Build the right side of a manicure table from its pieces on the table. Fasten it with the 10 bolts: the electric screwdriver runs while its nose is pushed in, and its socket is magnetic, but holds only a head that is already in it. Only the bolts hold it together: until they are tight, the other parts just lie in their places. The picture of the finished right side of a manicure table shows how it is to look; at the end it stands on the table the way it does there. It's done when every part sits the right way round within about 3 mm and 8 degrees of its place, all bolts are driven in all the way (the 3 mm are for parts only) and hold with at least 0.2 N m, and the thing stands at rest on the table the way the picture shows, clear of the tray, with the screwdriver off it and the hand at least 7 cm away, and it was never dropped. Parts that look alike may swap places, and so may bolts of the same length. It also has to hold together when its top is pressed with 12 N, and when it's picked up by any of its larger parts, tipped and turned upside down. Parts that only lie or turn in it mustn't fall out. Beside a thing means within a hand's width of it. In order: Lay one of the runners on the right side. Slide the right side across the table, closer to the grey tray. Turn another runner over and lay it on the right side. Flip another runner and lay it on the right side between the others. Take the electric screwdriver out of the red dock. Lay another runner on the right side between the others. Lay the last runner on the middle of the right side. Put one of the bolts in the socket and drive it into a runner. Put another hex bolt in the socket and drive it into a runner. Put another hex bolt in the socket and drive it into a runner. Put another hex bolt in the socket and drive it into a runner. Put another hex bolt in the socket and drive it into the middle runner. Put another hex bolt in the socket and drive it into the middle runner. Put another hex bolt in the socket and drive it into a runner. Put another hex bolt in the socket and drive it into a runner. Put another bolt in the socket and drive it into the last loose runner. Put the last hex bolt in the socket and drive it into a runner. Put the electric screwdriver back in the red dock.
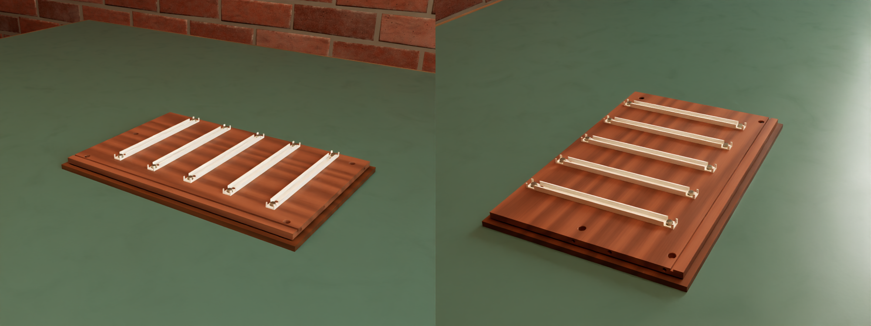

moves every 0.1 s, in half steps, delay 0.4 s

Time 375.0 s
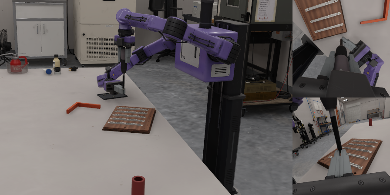C517 R474643742553501415415500447003e494616850 L473606742499600500415500553032e530554680

L504498499
L504496501
hold
L502498499
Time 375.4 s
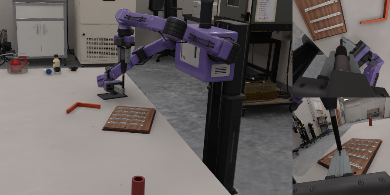C517 R474643742553501415415500447003e494616850 L473606742500600501416500554032e530554680

hold
hold
hold
hold
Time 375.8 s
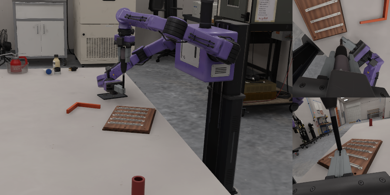C517 R474643742553501415415500447003e494616850 L474605742500600500416499554032e530554680

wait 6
R500498500500500500514
R500498500500500500507
R502500499500500500497
hold
R503500501500500500497
